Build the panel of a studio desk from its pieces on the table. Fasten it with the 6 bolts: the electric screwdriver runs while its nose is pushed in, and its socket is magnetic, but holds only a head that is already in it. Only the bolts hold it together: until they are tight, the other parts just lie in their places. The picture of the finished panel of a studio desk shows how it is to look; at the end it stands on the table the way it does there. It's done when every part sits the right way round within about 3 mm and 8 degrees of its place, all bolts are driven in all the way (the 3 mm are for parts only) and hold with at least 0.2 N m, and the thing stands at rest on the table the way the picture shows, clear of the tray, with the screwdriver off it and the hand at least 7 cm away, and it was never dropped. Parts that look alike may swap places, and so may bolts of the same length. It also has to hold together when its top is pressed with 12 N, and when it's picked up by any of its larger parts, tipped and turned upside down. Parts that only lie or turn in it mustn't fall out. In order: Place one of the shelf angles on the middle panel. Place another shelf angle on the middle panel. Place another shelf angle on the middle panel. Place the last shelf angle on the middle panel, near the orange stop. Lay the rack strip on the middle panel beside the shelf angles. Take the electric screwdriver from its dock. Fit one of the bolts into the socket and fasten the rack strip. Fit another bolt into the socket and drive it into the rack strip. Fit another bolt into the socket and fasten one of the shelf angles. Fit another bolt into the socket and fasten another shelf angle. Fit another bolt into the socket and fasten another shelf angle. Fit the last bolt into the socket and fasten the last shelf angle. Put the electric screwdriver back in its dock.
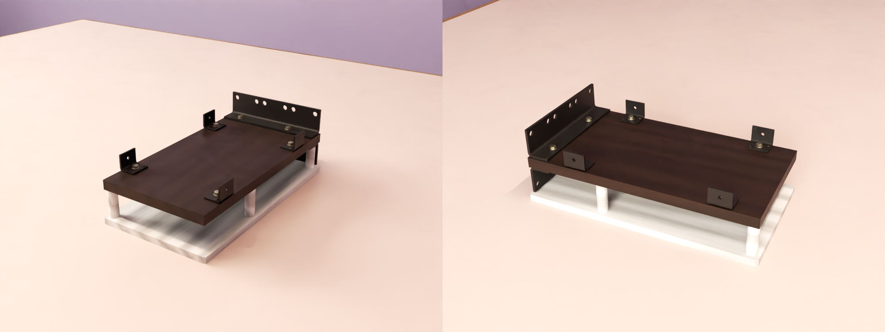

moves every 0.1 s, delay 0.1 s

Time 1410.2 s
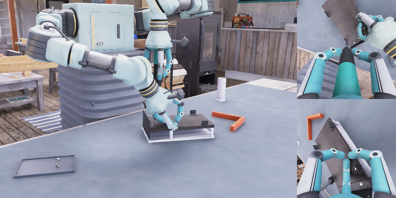C515 R523578480554579528430561464011t500486633i512507633m488507633e423513471 L509541502501600501512501401027t500523646i518490646m481490645e551480557

Rm498508502 Lt499473486
Lt499473486
Lt499473485
Lt499473485
Lt499473485
Lt499473485
Rm499508502 Lt499473485
Lt499473485
Lt499473485
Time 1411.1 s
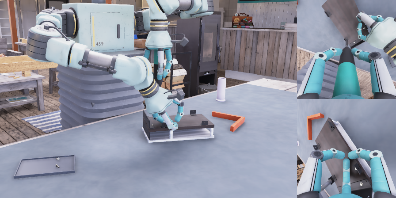C515 R523578480554579528430561464011t500486633i512507633m488507633e423513471 L509541502501600501512501401027t500522646i518490646m481490645e551480557

Lt499473485
Lt499473485
Lt499473485
Lt499473485
Lt499473486
Lt499473486
Rm498509502 Lt499473485
Lt499473485
Lt499473485
Lt499473485
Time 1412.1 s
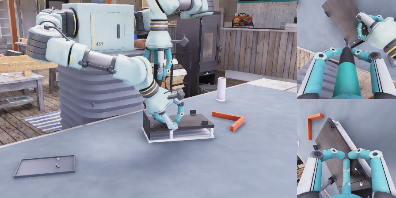C515 R523578480554579528430561464011t500486633i512507633m488507632e423513471 L509541502501600501512501401027t500522646i518490646m481490645e551480557

Lt499473486
Lt499473486
Lt499473485
Lt499473485
Lt499473485
Lt499473486
Lt499473486
Lt499473485
Lt499473485
Lt499473485
Lt499473486
Lt499473486
Rm499508503 Lt499473485
Lt499473485
Lt499473485
Lt499473486
Lt499473486
Lt499473485i473517481
Lt499473485
Lt499473486
Lt499473486
Lt499473485
Lt499473485
Rm498508503 Lt499473485
Lt499473486
Lt499473486
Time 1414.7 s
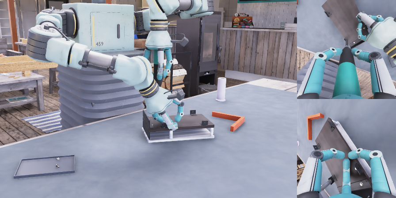C515 R523578480554579528430561464011t500486633i512507633m488507633e423513471 L509541502501600501512501401027t500522646i518490646m481490645e551480557

L499498500t499473486
L499499500t499473485
L499500500t499473485
L499501501t499473486
Lt499473486
L500500501t499473486
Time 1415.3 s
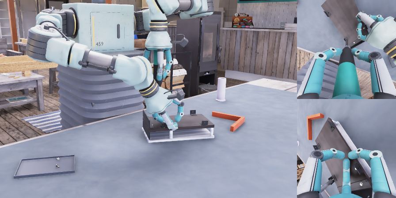C515 R523578480554579528430561464011t500486633i512507633m488507633e423513471 L509541502501600501512501401027t500522646i518490646m481490645e551481556

L500501501t499473485
Lt499473485
L500501502t499473486
L500500501t499473486
Lt498473486
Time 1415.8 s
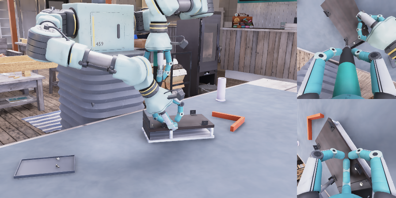C515 R523578480554579528430561464011t500486633i512507633m488507633e423513471 L509543502501600501512501401027t500523646i518490646m481490645e551481556

Lt498473486
Lt498473485
Rm499508502 Lt498473485
Lt498473486
Lt498473486
Lt498473486
Lt498473486
Lt498473486
L500500502t499483492i483511490m520513488
L500500502499500500500t500497499i497502499m504503499
L500501503t500501500i501499500m499500500
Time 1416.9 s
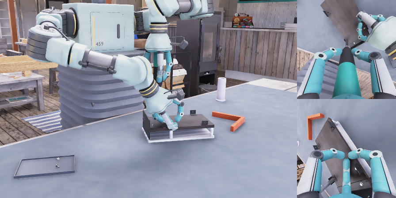C515 R523578480554579528430561464011t500486633i512507633m488507633e423513471 L509543502501600501512501401028t500523646i519490646m481490646e551482556

Lt500501500i501499500m499499500
L500498502
L500495501
Rm498508503 L500492500500500501500m501501499
L500490500t500499499
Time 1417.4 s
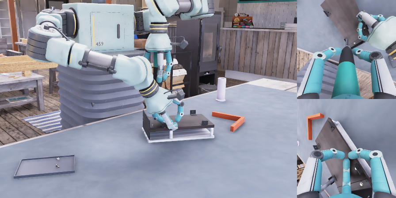C515 R523578480554579528430561464011t500486633i512507633m488507633e423513471 L509543502501600500512500401033t500525647i521488647m479488646e552482557

L500491500499500501500i499501499
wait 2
L500498501
Lt500494498i492504497m507504498
Lt500485494i481510490m518510491
Lt500478489i472516482m527515483
